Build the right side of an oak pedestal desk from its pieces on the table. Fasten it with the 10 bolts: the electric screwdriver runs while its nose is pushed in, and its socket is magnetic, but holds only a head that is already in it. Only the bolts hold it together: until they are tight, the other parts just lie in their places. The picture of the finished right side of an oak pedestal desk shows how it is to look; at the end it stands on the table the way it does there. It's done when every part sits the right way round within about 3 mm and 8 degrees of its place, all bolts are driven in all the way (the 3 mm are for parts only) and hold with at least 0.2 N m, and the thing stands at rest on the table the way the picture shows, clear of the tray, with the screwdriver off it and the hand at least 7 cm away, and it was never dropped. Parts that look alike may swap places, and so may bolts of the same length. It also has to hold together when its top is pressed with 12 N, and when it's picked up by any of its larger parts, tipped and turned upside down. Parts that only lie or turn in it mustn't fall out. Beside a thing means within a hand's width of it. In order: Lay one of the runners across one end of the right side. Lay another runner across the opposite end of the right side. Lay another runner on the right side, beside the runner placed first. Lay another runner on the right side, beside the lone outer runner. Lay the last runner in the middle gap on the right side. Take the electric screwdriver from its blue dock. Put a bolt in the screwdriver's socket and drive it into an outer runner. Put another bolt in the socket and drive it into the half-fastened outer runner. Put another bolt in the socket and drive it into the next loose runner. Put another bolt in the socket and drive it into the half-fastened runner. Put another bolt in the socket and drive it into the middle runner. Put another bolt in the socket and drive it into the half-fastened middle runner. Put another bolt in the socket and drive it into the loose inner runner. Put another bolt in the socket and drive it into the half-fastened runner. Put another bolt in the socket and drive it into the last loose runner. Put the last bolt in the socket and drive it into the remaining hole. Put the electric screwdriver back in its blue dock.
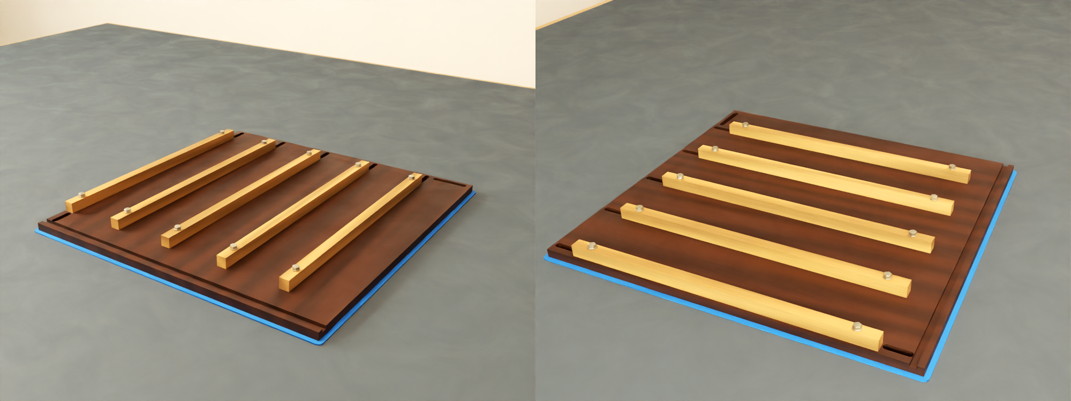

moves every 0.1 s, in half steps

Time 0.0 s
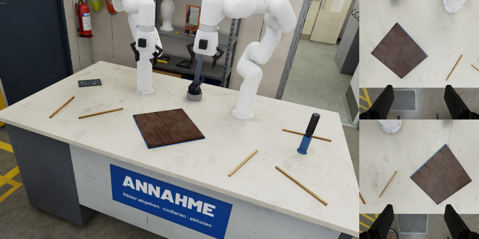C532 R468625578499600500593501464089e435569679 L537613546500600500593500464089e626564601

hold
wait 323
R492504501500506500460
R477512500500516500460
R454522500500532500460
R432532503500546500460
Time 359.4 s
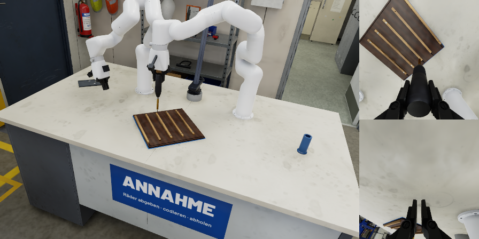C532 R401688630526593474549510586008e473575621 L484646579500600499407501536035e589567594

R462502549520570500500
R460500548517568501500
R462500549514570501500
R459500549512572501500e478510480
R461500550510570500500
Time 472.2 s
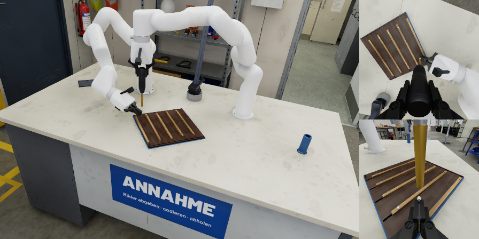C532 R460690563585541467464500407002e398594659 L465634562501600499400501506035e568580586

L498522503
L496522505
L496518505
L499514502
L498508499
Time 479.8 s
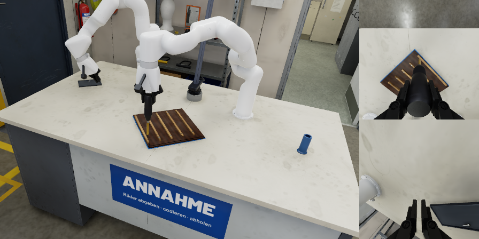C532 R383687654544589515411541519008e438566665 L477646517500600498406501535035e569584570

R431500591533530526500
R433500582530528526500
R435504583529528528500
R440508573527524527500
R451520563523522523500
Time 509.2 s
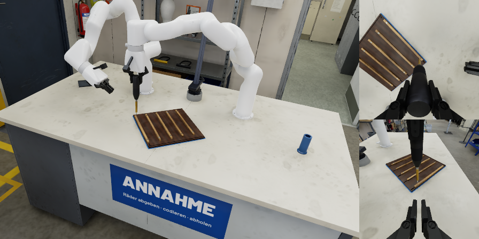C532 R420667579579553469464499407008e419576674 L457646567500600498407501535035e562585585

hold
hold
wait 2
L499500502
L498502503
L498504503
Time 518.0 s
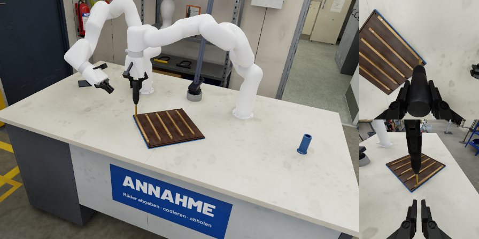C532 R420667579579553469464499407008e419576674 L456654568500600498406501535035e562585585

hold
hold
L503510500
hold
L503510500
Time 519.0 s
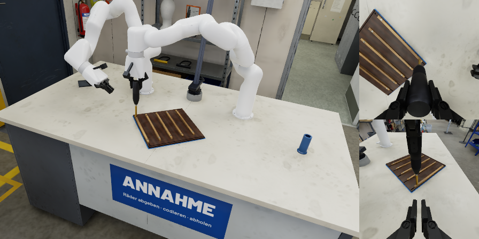C532 R420667579579553469464499407008e419576674 L456654568500600498407500535035e562585585

hold
hold
L502510501
hold
L502512501
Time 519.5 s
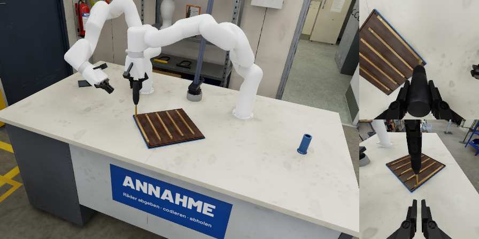C532 R420667579579553469464499407008e419576674 L456654568500600498406500535035e562585585

hold
hold
hold
hold
L502512501
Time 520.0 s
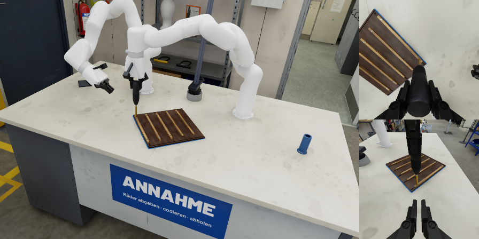C532 R420667579579553469464499407008e419576674 L456655568500600498407501535035e562585585

hold
hold
hold
hold
hold
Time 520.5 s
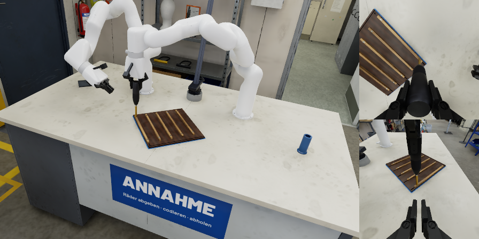C532 R420667579579553469464499407008e419576674 L456655569500600498407501535035e562585585

hold
hold
hold
L502512501
hold
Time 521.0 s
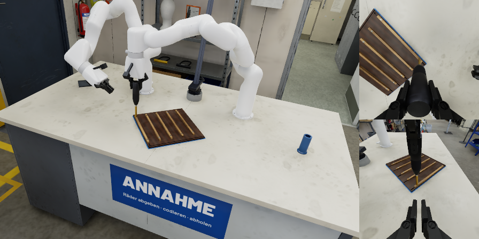C532 R420667579579553469464499407008e419576674 L456655568500600498406501535035e562585585

hold
L502512501501504498500
hold
hold
hold
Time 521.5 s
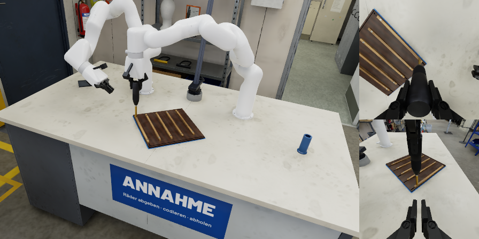C532 R420667579579553469464499407008e419576674 L456655568500600498407501536035e561585585

hold
hold
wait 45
L502504501
L500490500
L500476500
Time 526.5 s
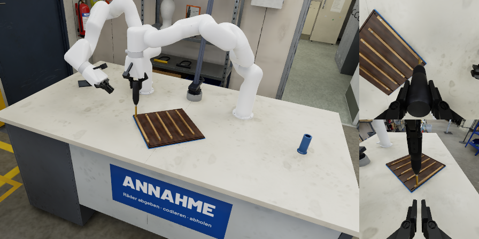C532 R420667579579553469464499407008e419576674 L456654568500600498407501536035e561585585

L504462498501498498500
L519452495
L541462489500494500500
L568476482500490500500
L588480475500488500500
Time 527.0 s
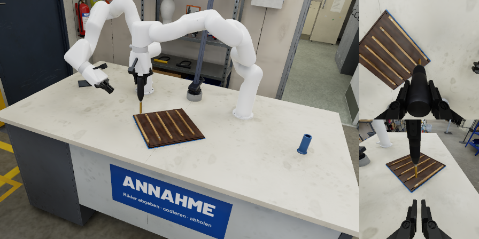C532 R420667579579553469464499407008e419576674 L464647566501600499405501532035e569579586

L601480472499486502500
L604482477500486500500
L602484481501488498500
L604482475501488498500
L607480470500486500500
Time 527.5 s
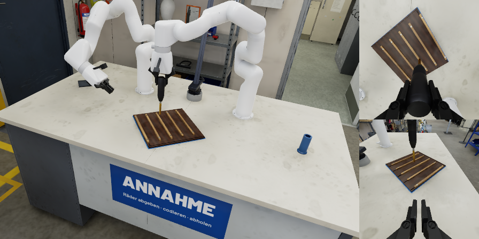C532 R420667579579552469464499407008e419576674 L492643560501600499402501521035e592566592

L606480471500486500500
L603484476501486498500
L605486473500484497500
L607488474500486500500
L609488474500488500500
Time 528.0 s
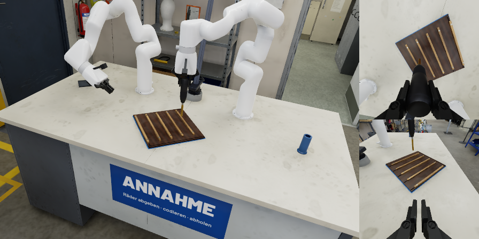C532 R420667579579553469464499407008e419576674 L520639553500600499400501507035e613563603

L608488473501486498500
L604486475500486497500
L607486474498486499500
L605484476500488500500
L607486474501486498500e550520537
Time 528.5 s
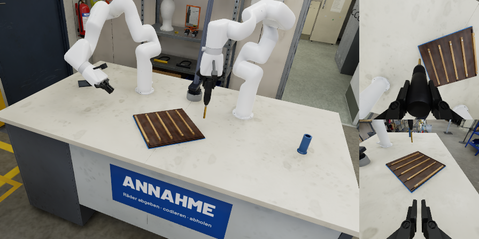C532 R420667579579553469464499407008e419576674 L546637546501600499400501496035e630567616

L606484471501486498500
L605484470500486500500
L599484474500486500500
L604484475500486497500
L605482476500486497500
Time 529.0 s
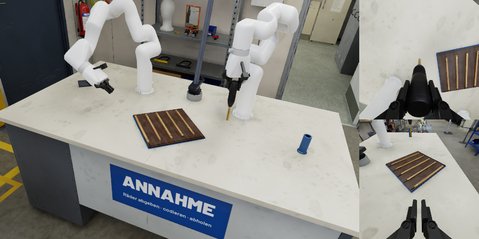C532 R420667579579553469464499407008e419576674 L577633539501600499402501482035e638573626

L607484474500486500500
L606488471500486500500e510514523
L607488470500486500500
L607484470498486499500
L606480471498486499500
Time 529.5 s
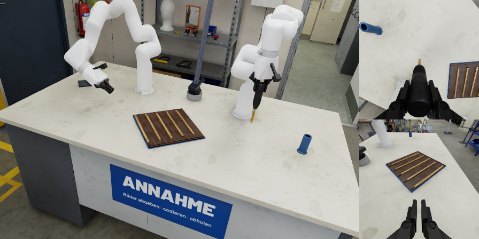C532 R420667579579553469464499407008e419576674 L606630532501600499405500469035e640576632

L605482473500486497500
L604486475501486498500e495494493
L604486477501488498500
L608484478500486500500
L604484477498486499500
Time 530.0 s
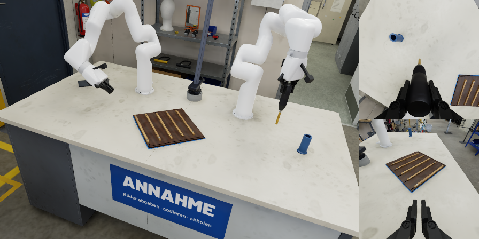C532 R420667579579553469464499407008e419576674 L634626525501600500409501458035e638574631

L605484473498486499500
L603482472498486499500e493482464
L601488475501486498500
L597500477501488498500
L574518480498492499500
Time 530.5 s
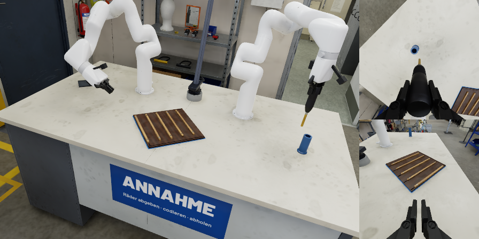C532 R420667579579553469464499407008e419576674 L662624519501600501416501446035e635569621

L551536484498494499500
L529552489498496499500e504498488
L512560494
L505560497
L497558498500500500500
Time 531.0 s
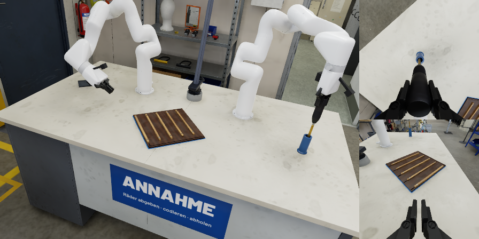C532 R420667579579553469464499407008e419576674 L670637516502600500417501444035e635568617

L496560502
L496558502
L498556503
L497542500
L499528502e506502499
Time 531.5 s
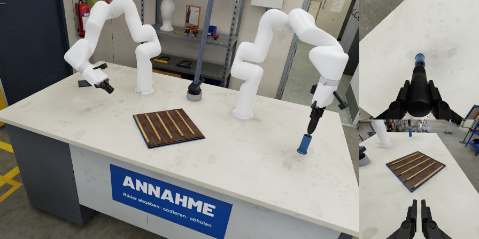C532 R420667579579553469464499407008e419576674 L670651517502600500418501443035e634568615

hold
hold
hold
L498498499
hold
L500502500
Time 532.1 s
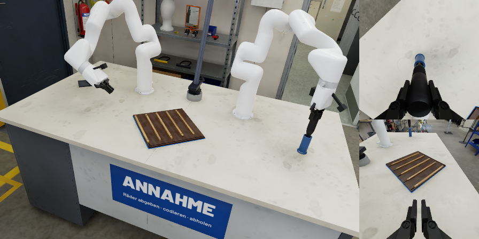C532 R420667579579553469464499407008e419576674 L670654517502600500417501444035e635568615

L502506501
L502508501
L501506498
L501506498
L501508498
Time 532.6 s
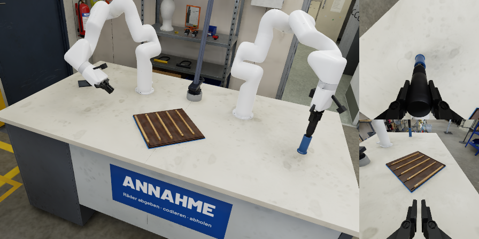C532 R420667579579553469464499407008e419576674 L670656517502600500417501444035e635568614

L500508500
L500508500
L500508500
L502508501
L500498500
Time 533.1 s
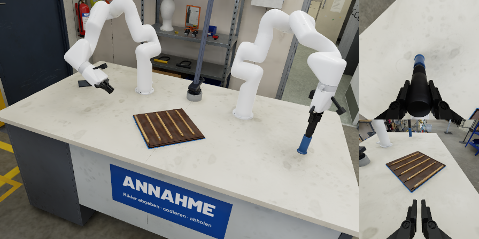C532 R420667579579553469464499407008e419576674 L670658516501600500417501444035e634568613

hold
hold
L502498501500500500500
hold
hold
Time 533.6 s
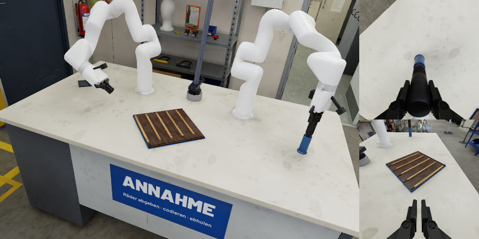C532 R420667579579553469464499407008e419576674 L670658517501600499418500443035e635568614

L500500500501500498527
hold
hold
hold
hold
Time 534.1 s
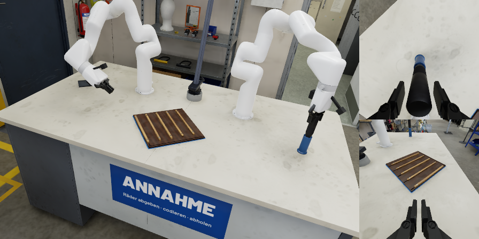C532 R420667579579553469464499407008e419576674 L670657517502600500418501443059e634568614

hold
L500498500
L500486500
L501468498
L501446498
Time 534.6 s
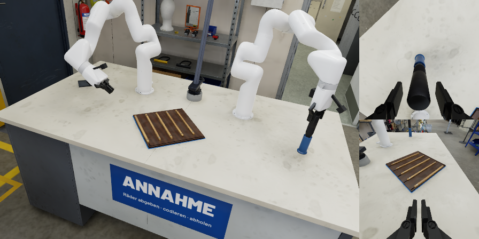C532 R420667579579553469464499407008e419576674 L670654516502600500417501444062e634568615

L500434500
L500434500
L500446500
L498460499
L498472499
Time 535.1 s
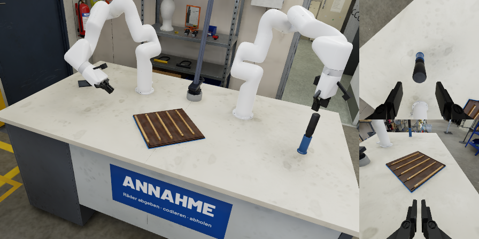C532 R420667579579553469464499407008e419576674 L670639516502600499418501443062e634568617

hold
L500498500
hold
hold
hold
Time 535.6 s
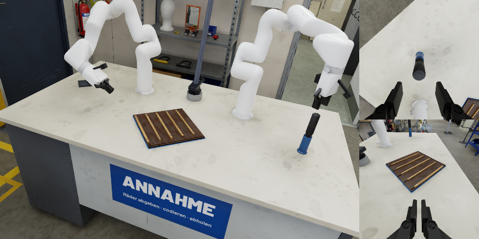C532 R420667579579553469464499407008e419576674 L670638516502600500418501443062e634568617

hold
hold
hold
hold
hold
